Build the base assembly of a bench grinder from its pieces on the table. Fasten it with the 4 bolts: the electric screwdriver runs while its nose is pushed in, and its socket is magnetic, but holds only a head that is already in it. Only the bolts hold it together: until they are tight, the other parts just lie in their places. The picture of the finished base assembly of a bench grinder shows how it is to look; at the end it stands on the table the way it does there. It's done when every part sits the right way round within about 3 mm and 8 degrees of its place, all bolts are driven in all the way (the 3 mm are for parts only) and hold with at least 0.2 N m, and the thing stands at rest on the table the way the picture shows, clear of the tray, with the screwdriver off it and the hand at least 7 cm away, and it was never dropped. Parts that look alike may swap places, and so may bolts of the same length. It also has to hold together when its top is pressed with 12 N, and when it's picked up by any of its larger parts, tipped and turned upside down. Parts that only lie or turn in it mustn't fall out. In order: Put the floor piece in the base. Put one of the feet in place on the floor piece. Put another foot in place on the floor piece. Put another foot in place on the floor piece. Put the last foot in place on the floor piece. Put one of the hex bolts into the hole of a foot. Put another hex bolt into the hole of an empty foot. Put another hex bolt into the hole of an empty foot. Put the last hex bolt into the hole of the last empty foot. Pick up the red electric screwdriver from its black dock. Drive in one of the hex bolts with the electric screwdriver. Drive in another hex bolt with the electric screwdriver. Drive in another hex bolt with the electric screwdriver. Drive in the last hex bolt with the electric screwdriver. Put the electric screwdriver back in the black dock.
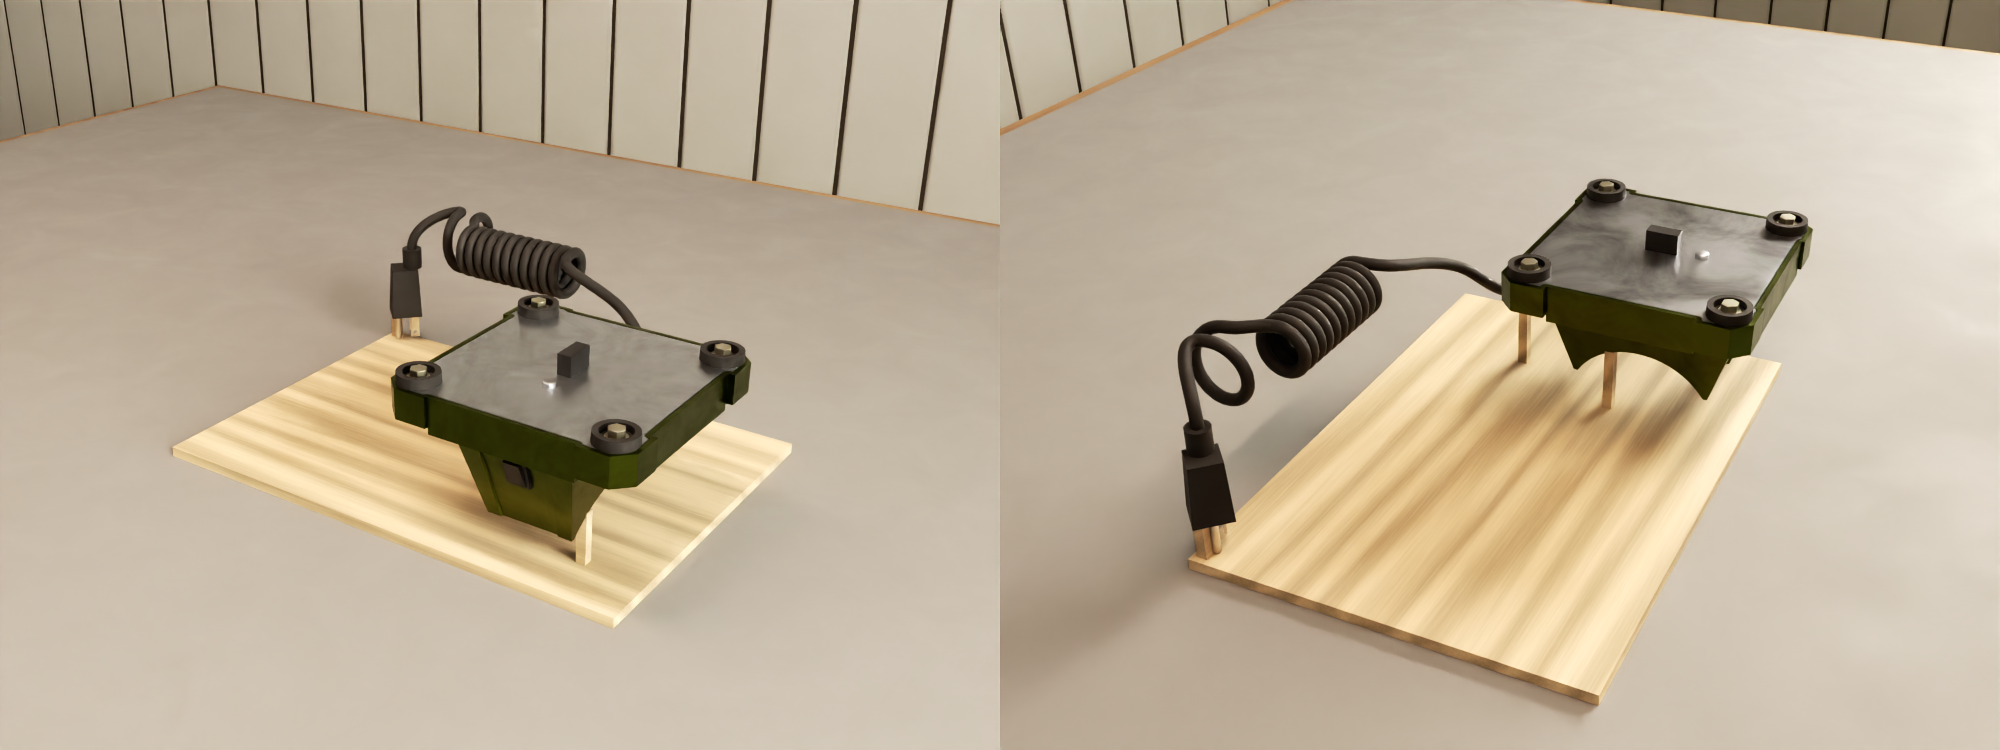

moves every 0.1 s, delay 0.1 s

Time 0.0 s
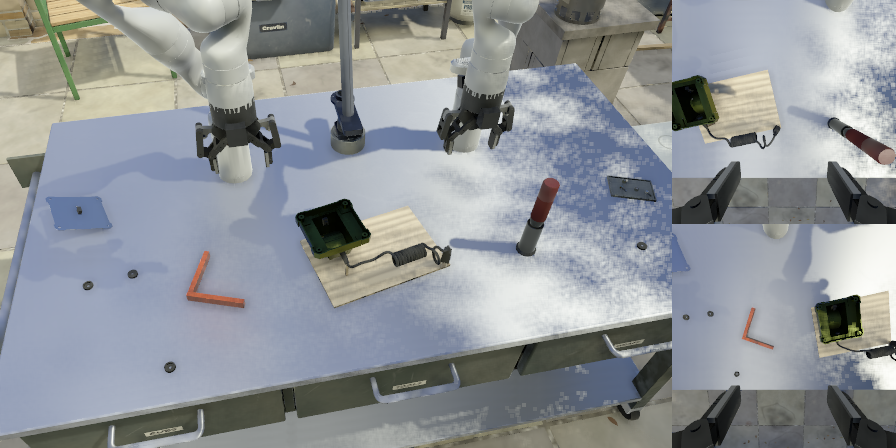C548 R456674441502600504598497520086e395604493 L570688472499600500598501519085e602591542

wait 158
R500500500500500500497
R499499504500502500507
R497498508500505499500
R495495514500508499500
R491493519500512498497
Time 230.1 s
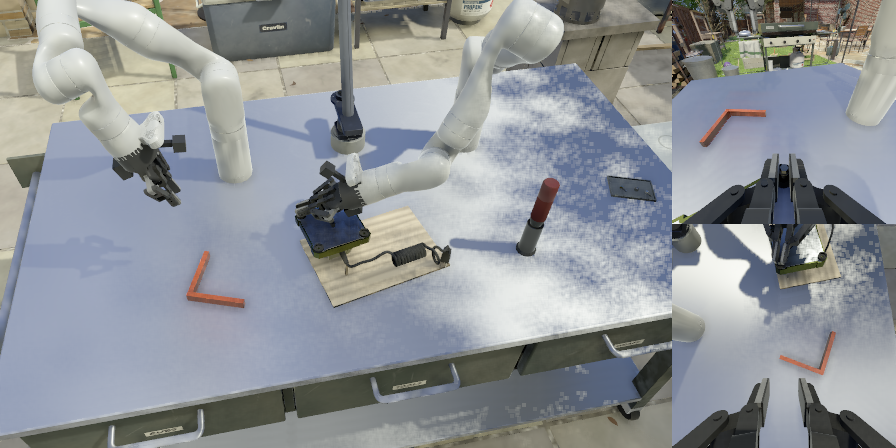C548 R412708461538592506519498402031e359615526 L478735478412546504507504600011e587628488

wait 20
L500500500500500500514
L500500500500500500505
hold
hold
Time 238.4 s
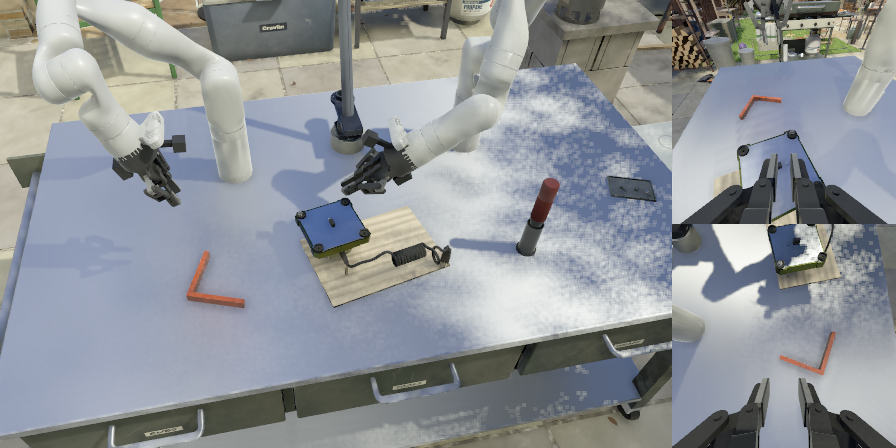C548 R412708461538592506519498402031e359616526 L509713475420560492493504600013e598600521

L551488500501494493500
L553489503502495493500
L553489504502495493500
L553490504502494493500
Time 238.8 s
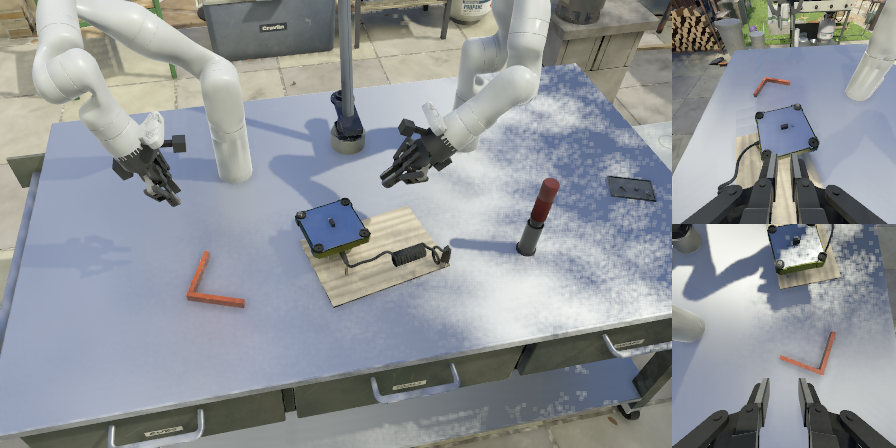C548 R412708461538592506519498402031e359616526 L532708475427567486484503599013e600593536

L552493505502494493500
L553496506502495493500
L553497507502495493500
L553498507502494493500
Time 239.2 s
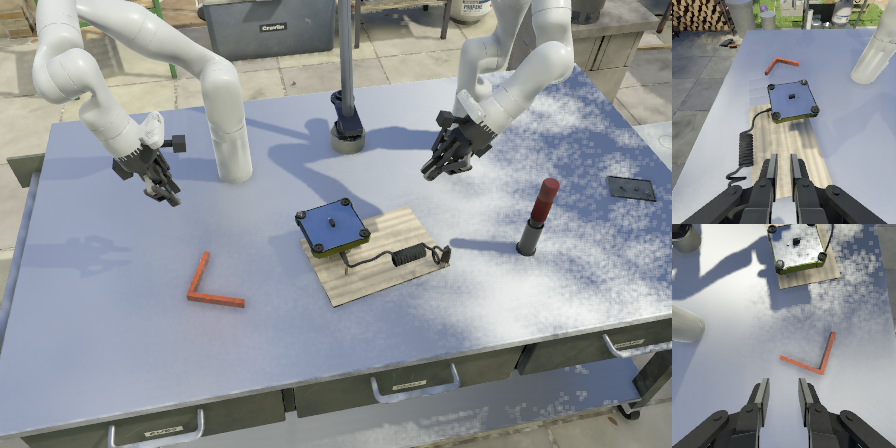C548 R412708461538592506519498402031e359616526 L554706478436574481476503597013e601590548

L551499508503494493500
L550501508503494493500
L551502509503494493500
L552503511503495494500
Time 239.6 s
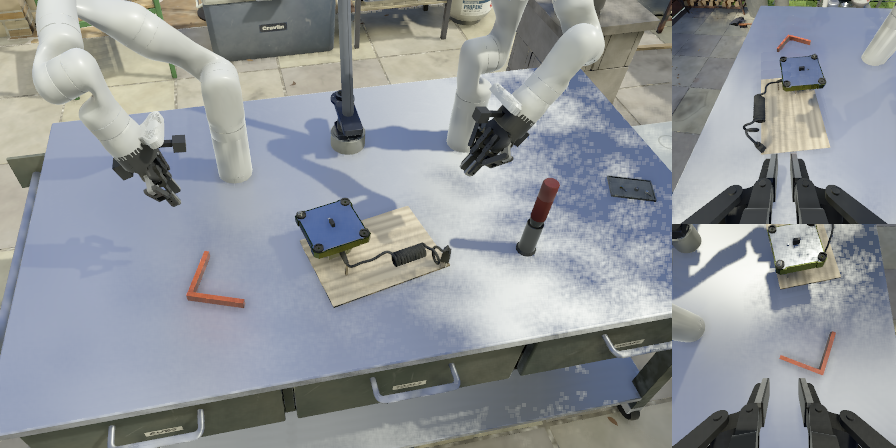C548 R412708461538592506519498402031e359616526 L575706481445581478467503594013e601588554

L553502512503495494500
L554503513503494493500
L554505512503494493500
L552507512504494494500
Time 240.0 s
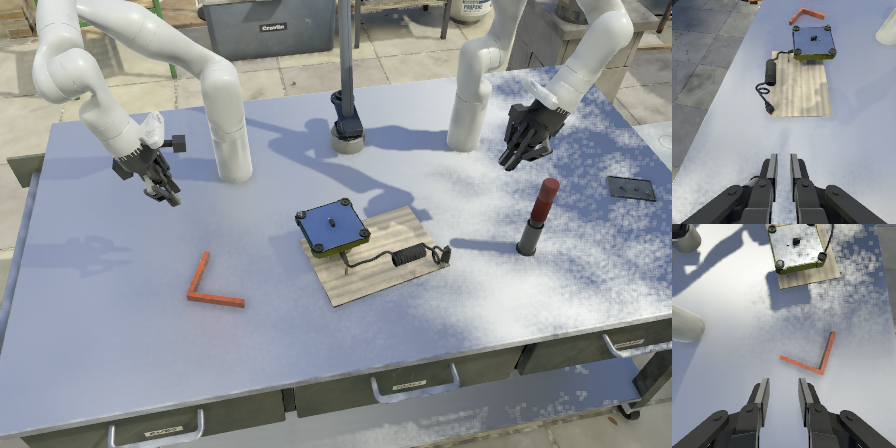C548 R412708461538592506519498402031e359616526 L598707486454586477459503591013e603588557

L551508513504494494500
L551508514504494493500
L551509515504494494500
L551510514504494494500
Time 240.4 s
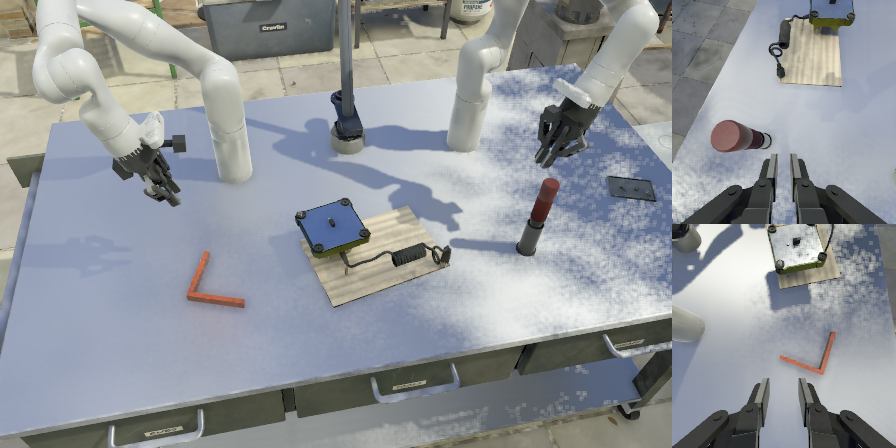C548 R412708461538592506519498402031e359615526 L620711492464591478452502587013e606589555

L550511515504494494500
L548511516504494494500
L548512517505494494500e511505488
L548512517505494494500
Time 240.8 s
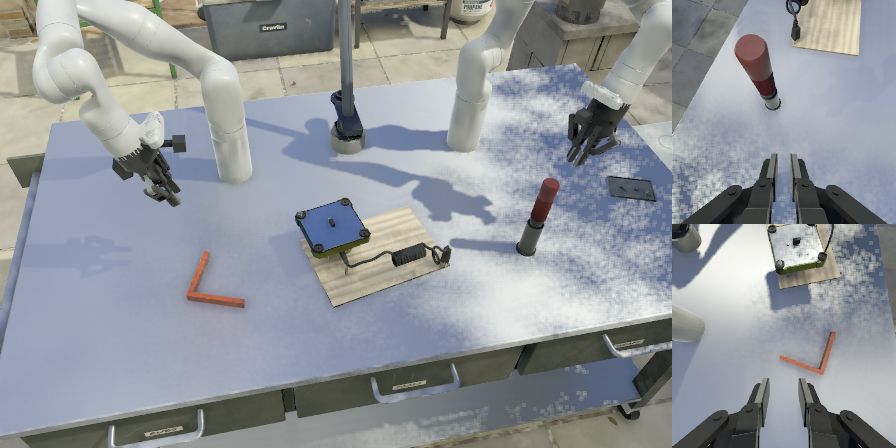C548 R412708461538592506519498402031e359615526 L641715499473594480444501583013e612590550

L549514516504494494500
L550516516504494494500
L547518517505494494500
L545519518505494494500
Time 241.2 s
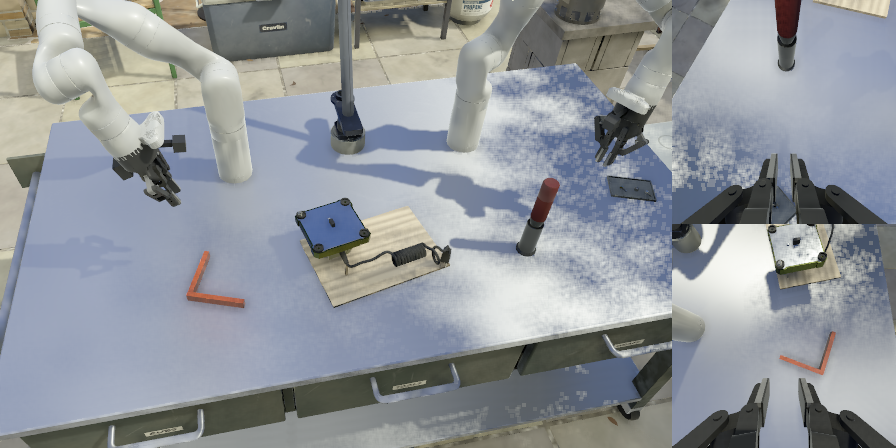C548 R412708461538592506519498402031e359615526 L662722506483597485437501578013e620594545

L543520519505494495500
L544520519505494495500
L545521521505493495500
L544522521505494495500e523516485
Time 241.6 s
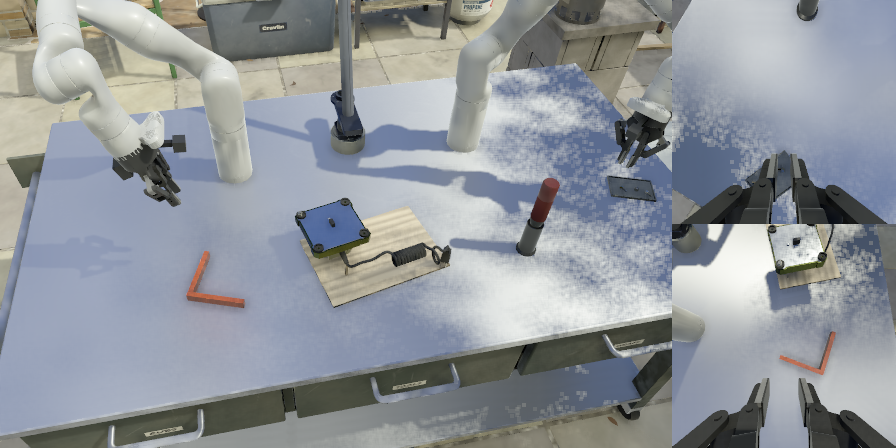C548 R412708461538592506519498402031e359615526 L680730514491599490430500572013e630599539

L542525522505494495500
L537526520505494495500
L532527519504495495500
L526527516503496496500
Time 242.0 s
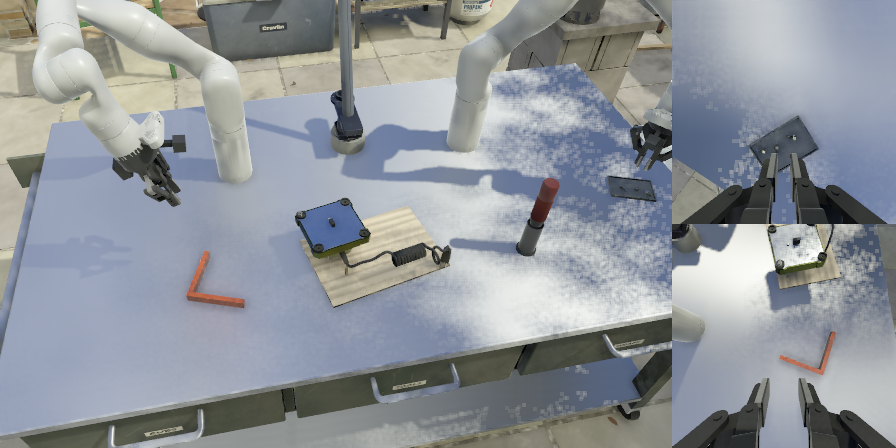C548 R412708461538592506519498402031e359615526 L697741523497600497425500566013e641607534

L518525511502497497500
L510521505502498498500
L504514502
L501509500
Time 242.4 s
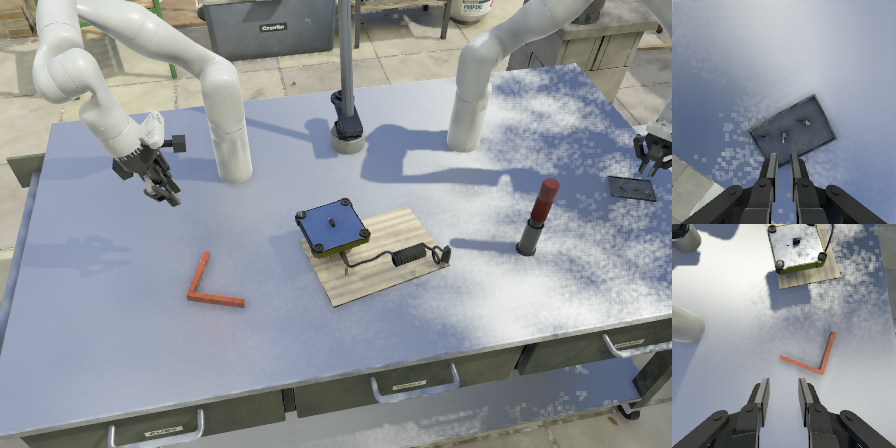C548 R412708461538592506519498402031e359615526 L702750526500600500422500563013e648612531

L500504500
hold
hold
hold
hold
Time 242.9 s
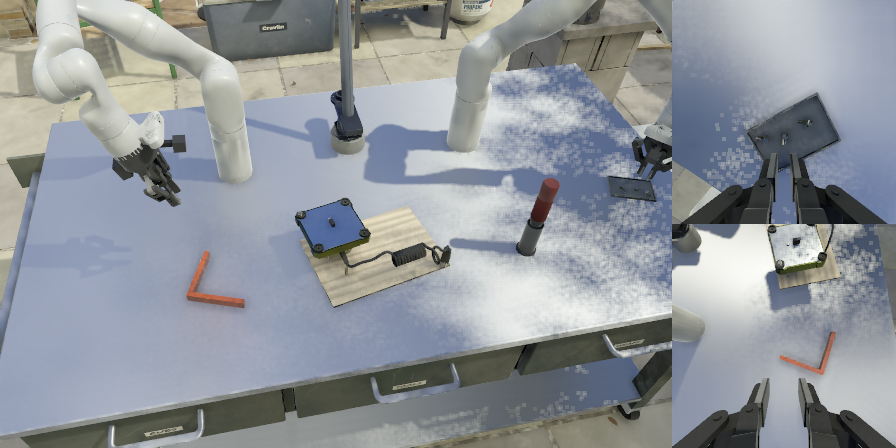C548 R412708461538592506519498402031e359615526 L702751526500600500423500563013e648613531

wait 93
L500501500500500500497
L499503500
L499507500499500499500
L499512500498500498500
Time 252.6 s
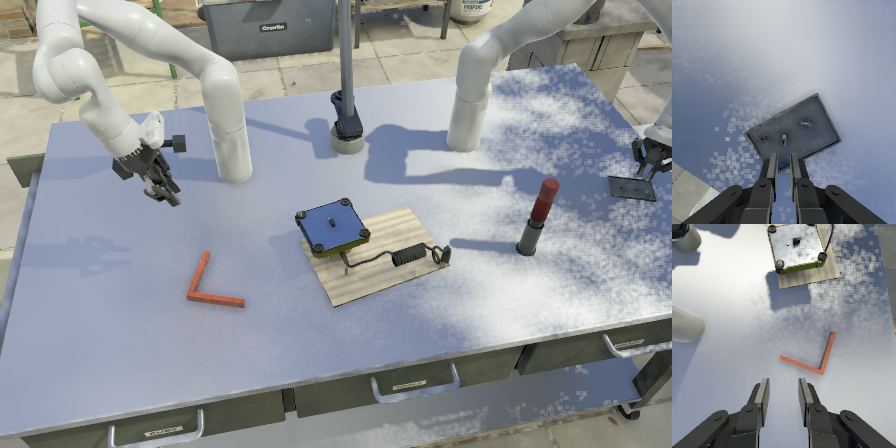C548 R412708461538592506519498402031e359615526 L702753526501600499423501563011e648613531

L500515501498499497500e505504499
L499516500498499498500
L500514500499500498500
L499511501
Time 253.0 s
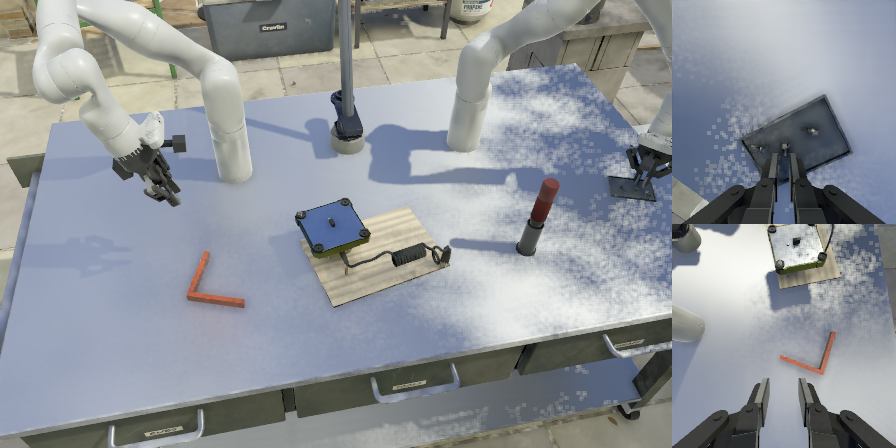C548 R412708461538592506519498402031e359615526 L702759526504600497422505563010e651615531

L499508500
L500504500
L500503501
L500501500499500500500
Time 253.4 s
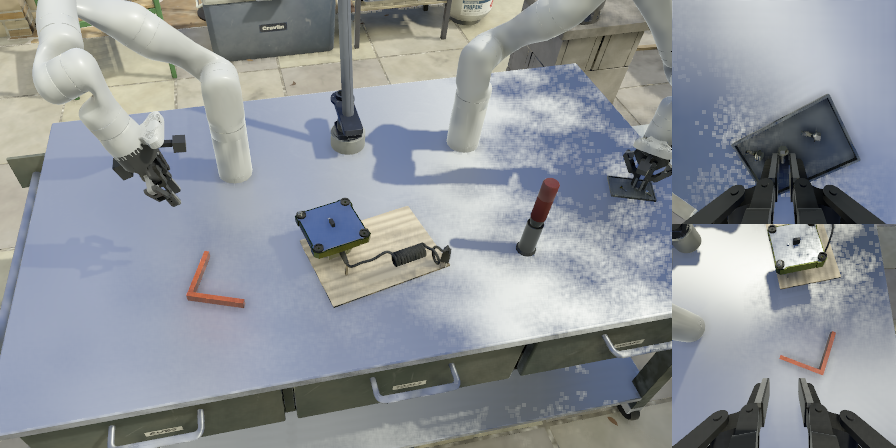C548 R412708461538592506519498402031e359615526 L702762526504600497422505563010e652616530

hold
hold
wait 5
L500501500500500500490
hold
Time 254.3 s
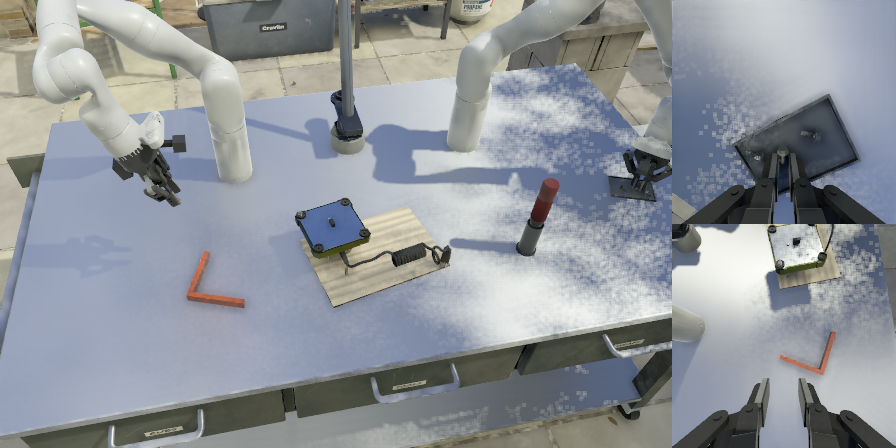C548 R412708461538592506519498402031e359615526 L702762526504600496422506563010e652616531

hold
hold
hold
hold
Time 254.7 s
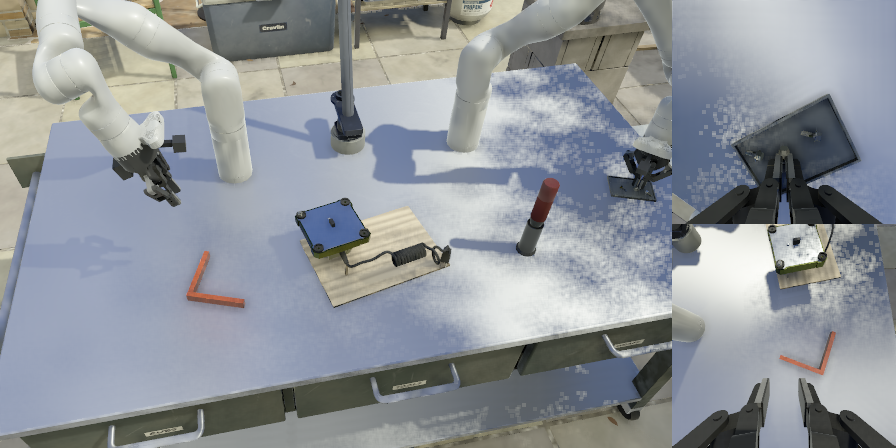C548 R412708461538592506519498402031e359615526 L702762526504600496422506563004e652616531

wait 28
L500500500
L500499501
L500498502
L501497503
L501497503500499500500
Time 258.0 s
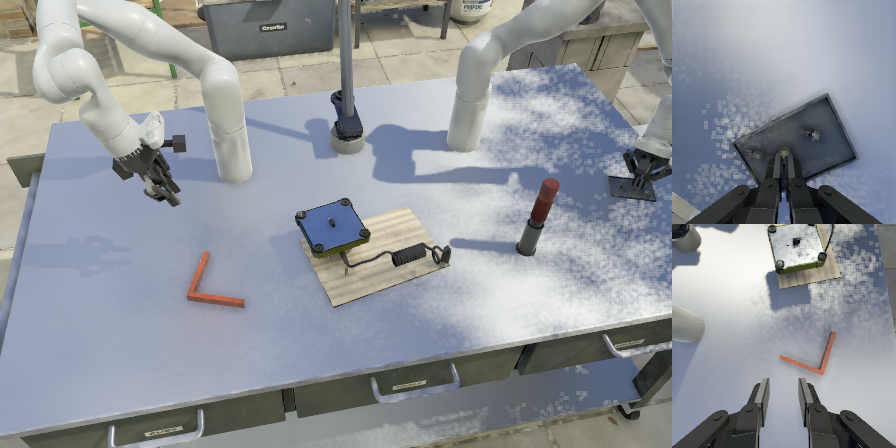C548 R412708461538592506519498402031e359615526 L702761527504600496422506563004e652615532

L501499503
L501501502
L500503502
hold
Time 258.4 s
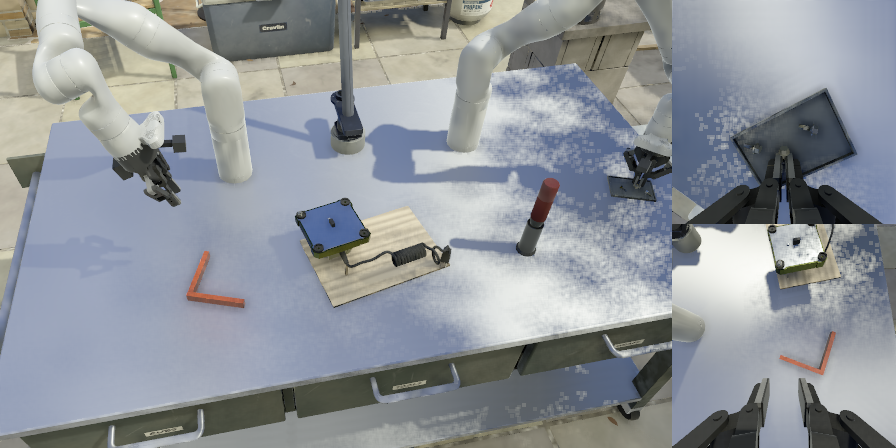C548 R412708461538592506519498402031e359615526 L702761528504600496422505562004e653615532

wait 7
L500501500500500500514
L500501500500500500507
hold
hold
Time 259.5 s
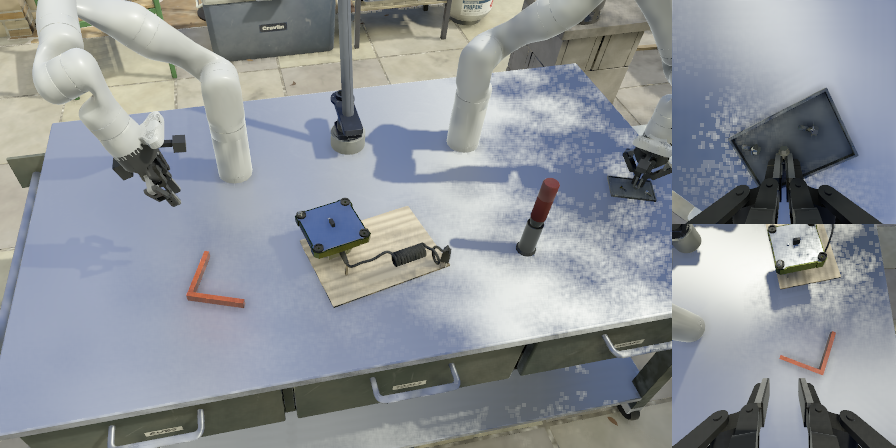C548 R412708461538592506519498402031e359615526 L702762528504600496422506562013e653616532

L500500500
L500498500
L500495500
L500491498501500499500
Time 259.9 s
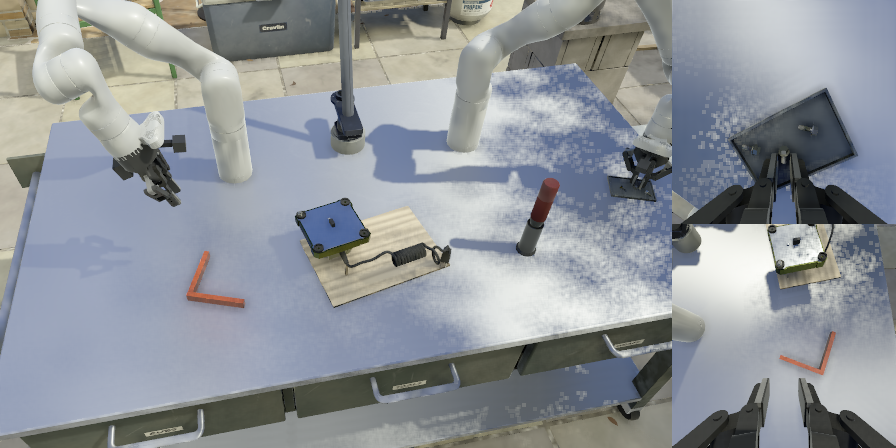C548 R412708461538592506519498402031e359615526 L702761528504600496422505562013e652615532

L498488496504500498509
L494488492507500498500
L492490490509501497500
L493494490509501497500
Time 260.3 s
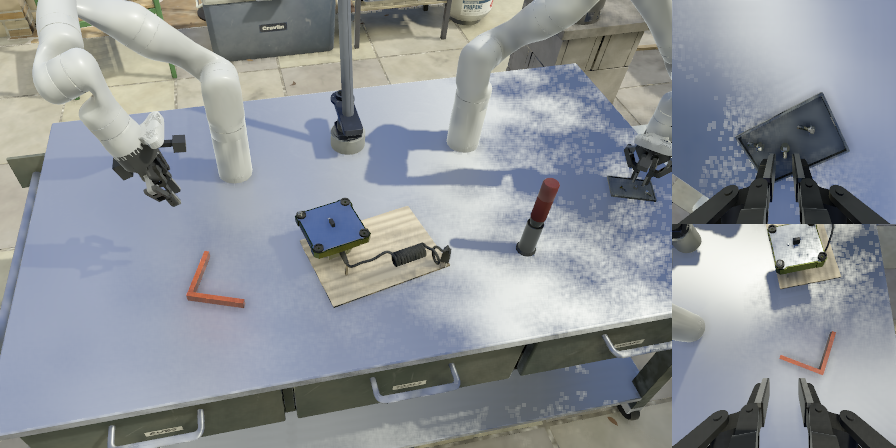C548 R412708461538593506519498402031e359615526 L700756526506600503422503562022e644613525

L494496493508500497500
L497499497505500498500
hold
L500500501
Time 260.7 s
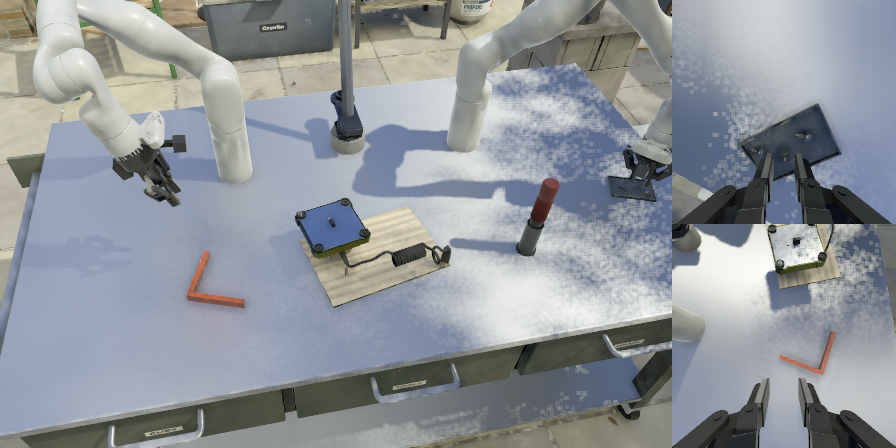C548 R412708461537593506519498402031e359615526 L699755523510599511422501563022e639614518

hold
hold
L500500500
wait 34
L500500500500500500494
L500502500
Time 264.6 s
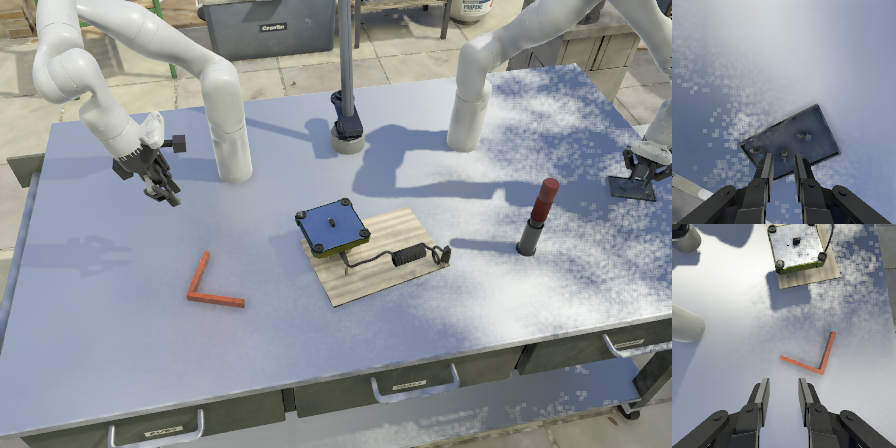C548 R412708461538592506519498402031e359615526 L698755523510599511423501563022e639614518

L501505501
L500510501
L500512501
L500512500
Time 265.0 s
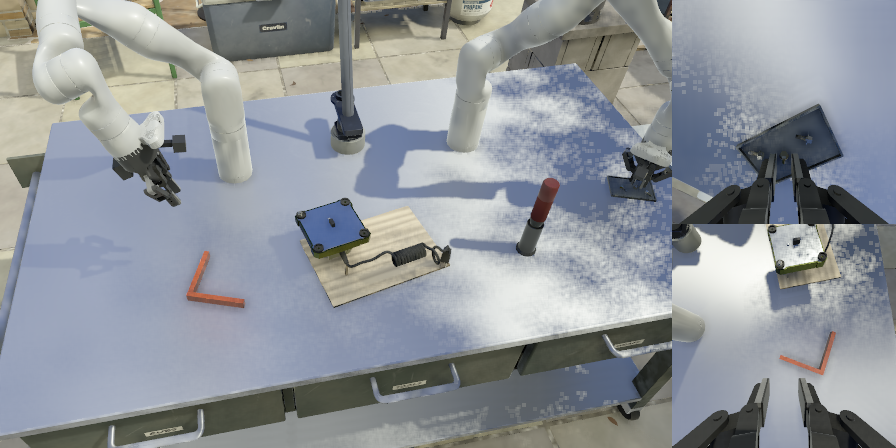C548 R412708461538592506519498402031e359615526 L698758524510599512423500563016e641616517

L501510500500499500500
L500507500
L500504500
L500502500
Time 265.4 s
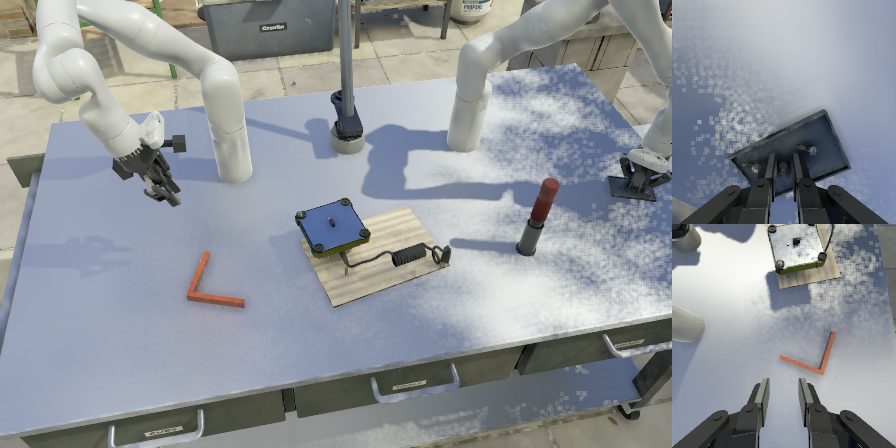C548 R412708461538592506519498402031e359615526 L699761524510599512422500563016e643618516

hold
L500502500500500500492
L500502500500500500492
L500502500500500500492
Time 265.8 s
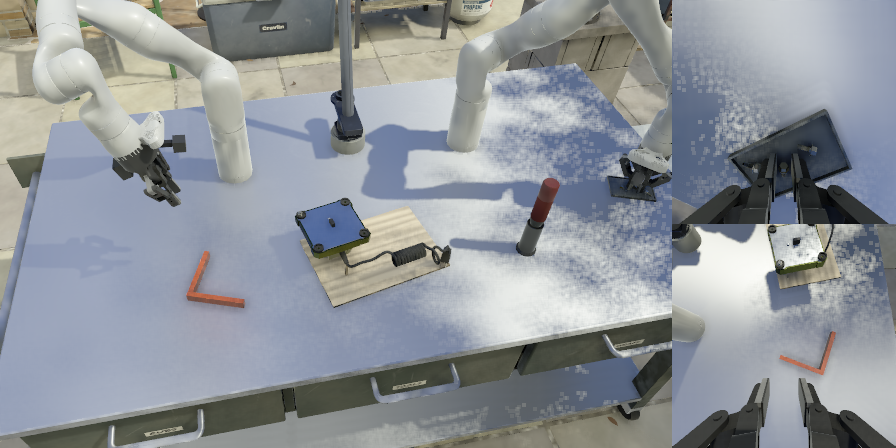C548 R412708461538592506519498402031e359615526 L699761524510599511422501563011e643618517

L500502500500500500494
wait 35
L500501500
L500497500
L499491500e493497499
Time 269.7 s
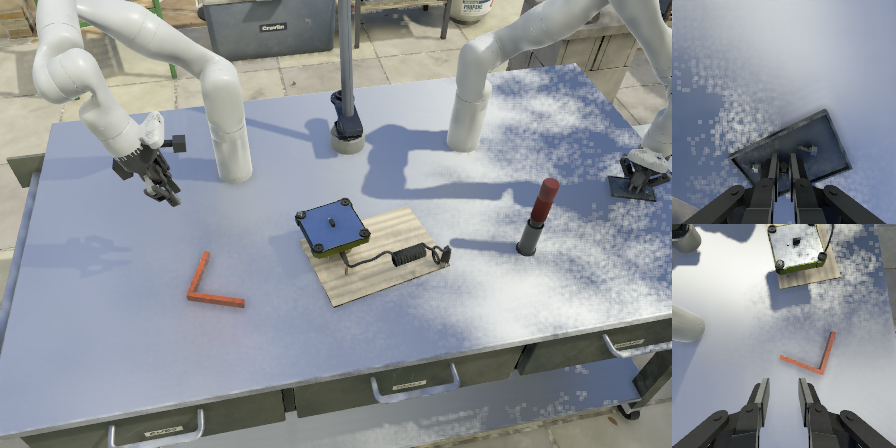C548 R412708461538592506519498402031e359615526 L698761524510599512422500563011e642618517

L498482498500501500500
L495476496499502501500
L489471495498503502500
L481467493497504504500
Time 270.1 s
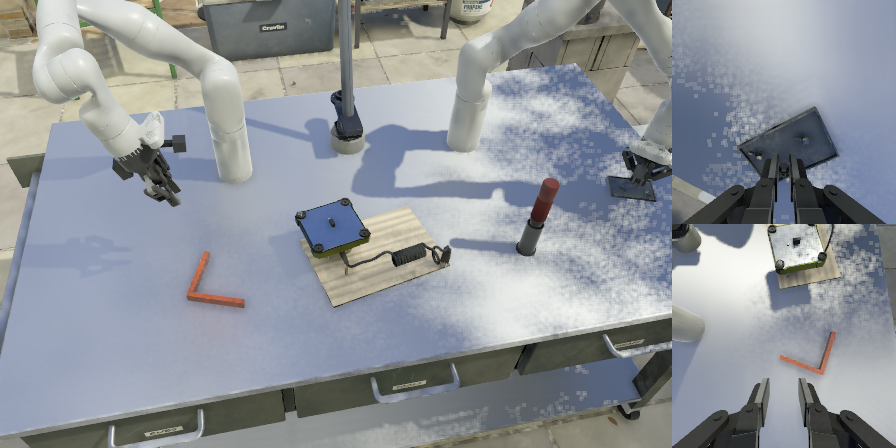C548 R412708461538593506519498402031e359615526 L696752523509599510424501564011e637612520

L472466489495506505500
L466467487494507506500
L461470485494507507500
L459472483494508507500
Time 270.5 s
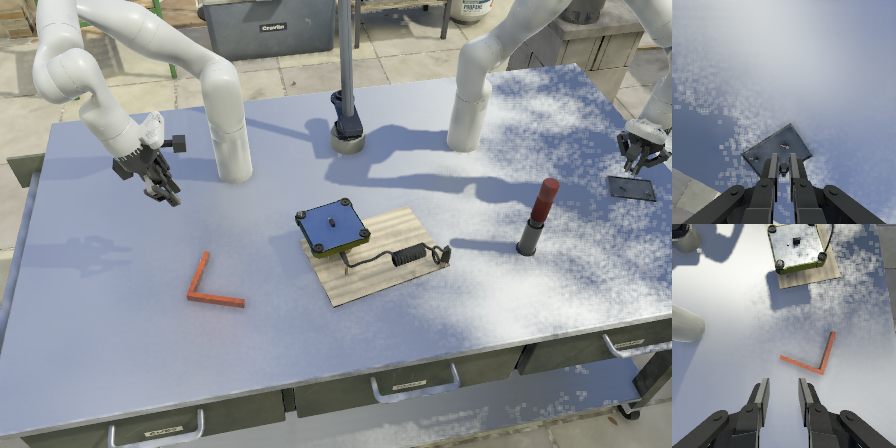C548 R412708461538592506519498402031e359615526 L682738517502600501430501571011e627601531

L457474482493508507500e476483522
L456475482493508507500
L455476483494507508500
L455478484494508508500
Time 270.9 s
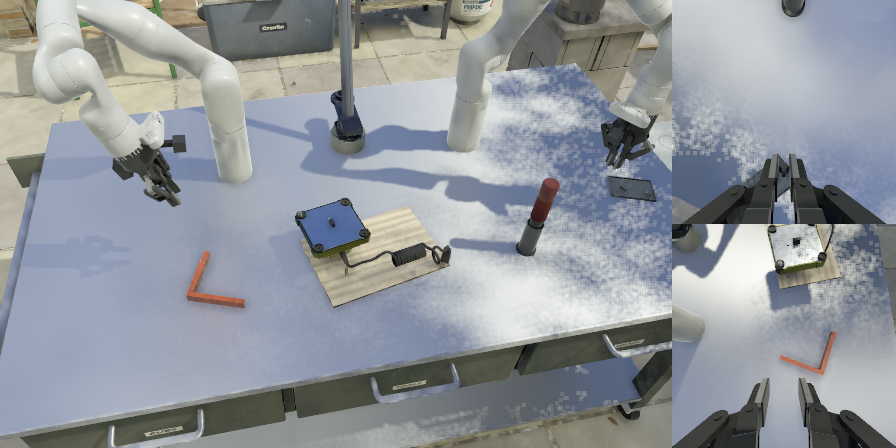C548 R412708461538592506519498402031e359615526 L664727510492599492439501579011e617594541

L456480484494508508500
L456483483495508508500
L455483483495508509500
L453484483495508509500
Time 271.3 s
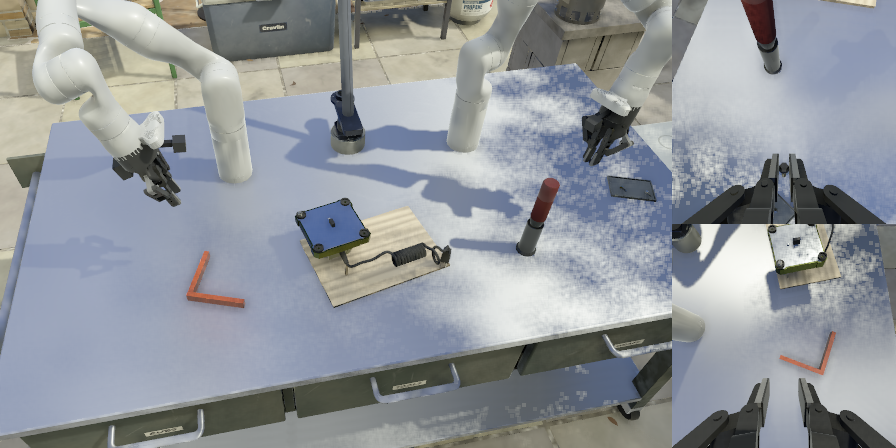C548 R412708461538592506519498402031e359615526 L645719503479597486448501586011e610591548

L453485483495508509500
L452487483495508509500
L452488482495507509500
L451489481496507509500
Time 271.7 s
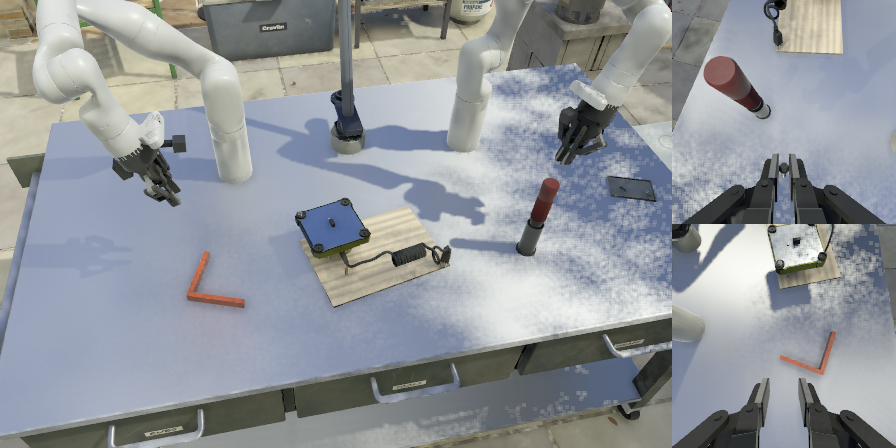C548 R412708461538592506519498402031e359615526 L624713496466592483458502591011e606589552

L451491482496508509500
L450492483496508509500
L451494481496508509500
L451496478497508509500
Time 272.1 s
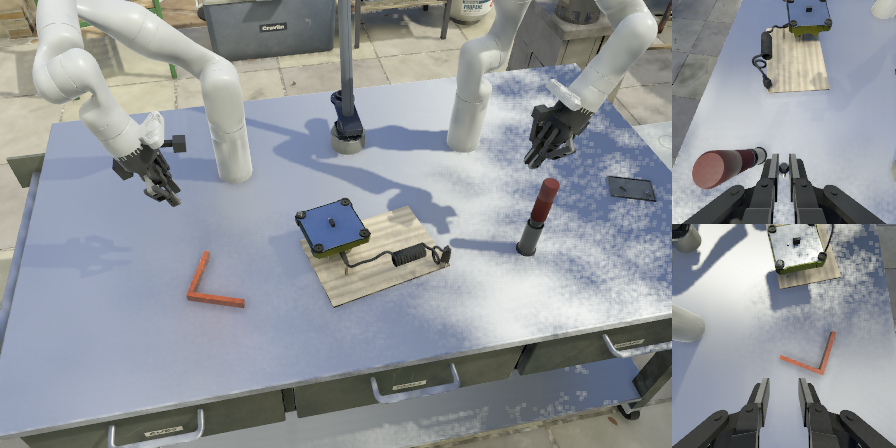C548 R412708461538592506519498402031e359615526 L603709488453586483469502595011e605589551

L452497478497508510500e500504482
L452498480497508510500
L451499481497507509500
L450501481498507509500
